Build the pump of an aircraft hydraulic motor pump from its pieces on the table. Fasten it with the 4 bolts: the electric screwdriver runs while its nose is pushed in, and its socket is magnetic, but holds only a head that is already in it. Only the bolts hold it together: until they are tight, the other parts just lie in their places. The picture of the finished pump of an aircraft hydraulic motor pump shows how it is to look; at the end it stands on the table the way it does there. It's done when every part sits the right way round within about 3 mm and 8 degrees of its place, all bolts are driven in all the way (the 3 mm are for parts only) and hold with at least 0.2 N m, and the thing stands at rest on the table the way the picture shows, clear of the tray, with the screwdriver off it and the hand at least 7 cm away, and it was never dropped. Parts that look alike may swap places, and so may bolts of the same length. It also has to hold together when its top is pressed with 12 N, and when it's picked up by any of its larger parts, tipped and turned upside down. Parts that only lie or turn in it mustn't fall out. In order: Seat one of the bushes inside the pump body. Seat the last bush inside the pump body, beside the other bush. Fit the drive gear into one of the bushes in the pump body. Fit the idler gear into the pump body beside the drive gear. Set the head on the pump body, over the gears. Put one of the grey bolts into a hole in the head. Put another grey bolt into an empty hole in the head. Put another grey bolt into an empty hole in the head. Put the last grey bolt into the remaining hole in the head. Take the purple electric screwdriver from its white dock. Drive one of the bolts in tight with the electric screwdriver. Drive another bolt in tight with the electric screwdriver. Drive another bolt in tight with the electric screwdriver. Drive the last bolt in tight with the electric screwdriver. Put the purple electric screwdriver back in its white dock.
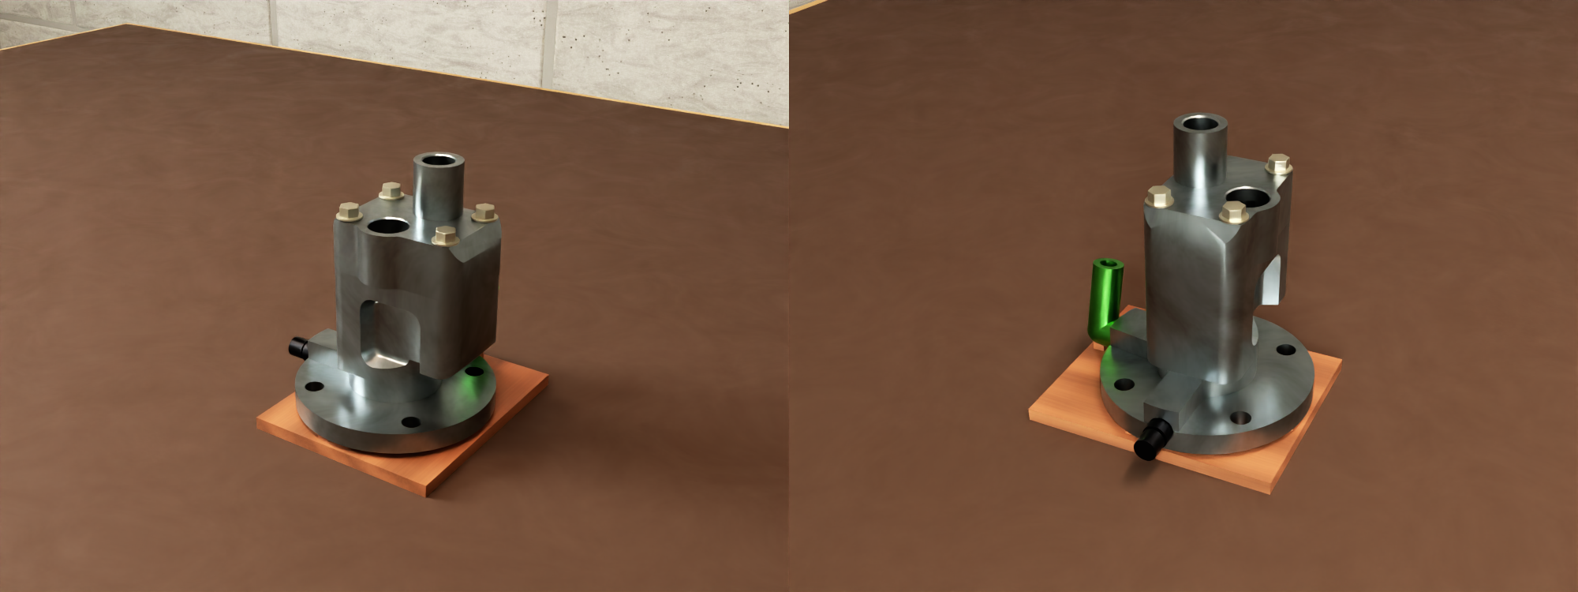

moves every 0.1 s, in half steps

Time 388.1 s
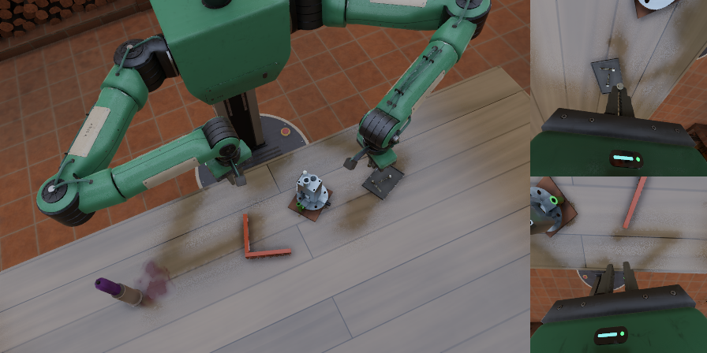C563 R461733367500600500418500443018e374682333 L556738376507599509454495589004e610671443

L412466464473504559500
L406476464471504558500
L403484463470502557500
L399484459468502557500e504546509
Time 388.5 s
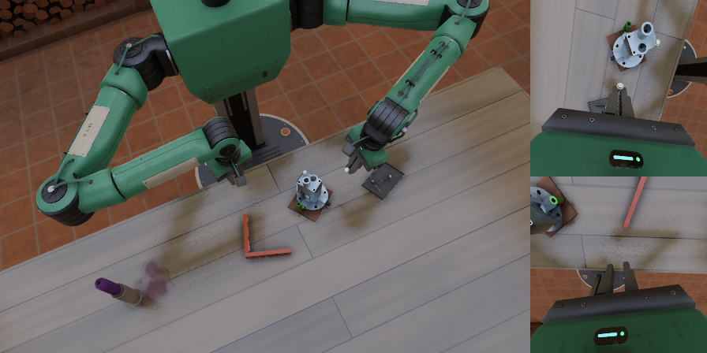C563 R461733367500600500418500443018e374681333 L537732369466594489458496591004e613677448

L401488458469502555500
L410498463474502546500
L425512474481500537500
L450522485488500523500
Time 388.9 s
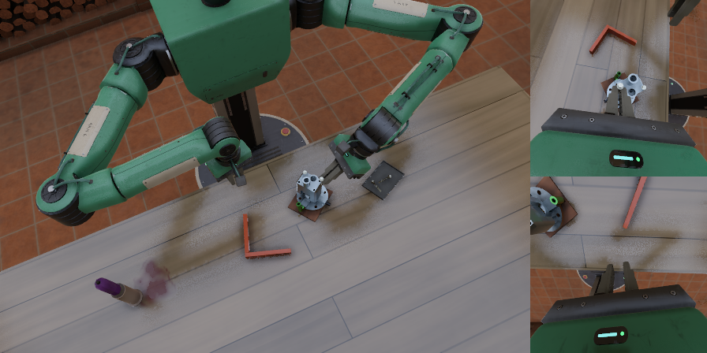C563 R461733367500600500418500443018e374681333 L519731361438574474460499592004e612687447

L474524496e496518491
L489518500
L496510502
L498504501
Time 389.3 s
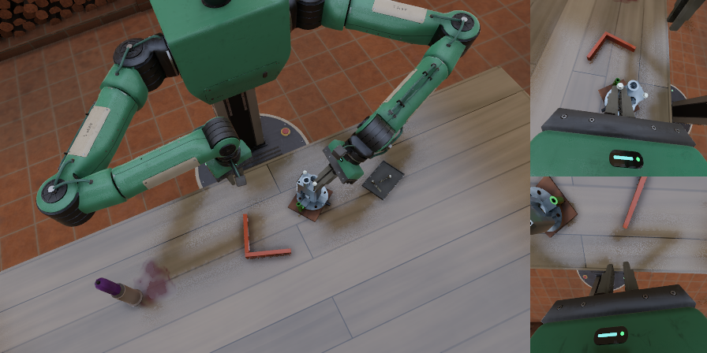C563 R461733367500600500418500443018e375681333 L516735360435571473461499592004e611689446

hold
hold
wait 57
L499500503
L499500503498500501500
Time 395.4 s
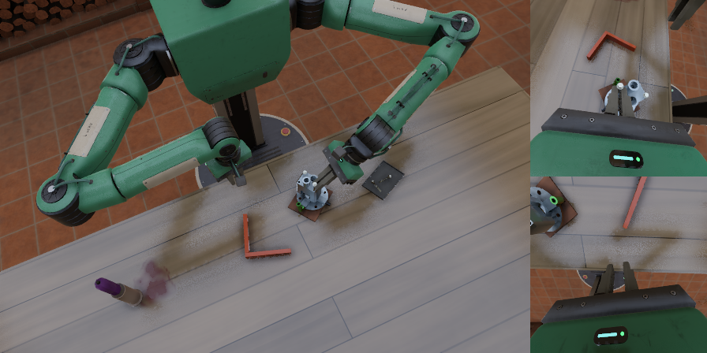C563 R461733367500600500418500443018e375681333 L516736360435571473461499592004e611690446

L499502503
hold
hold
L496500502
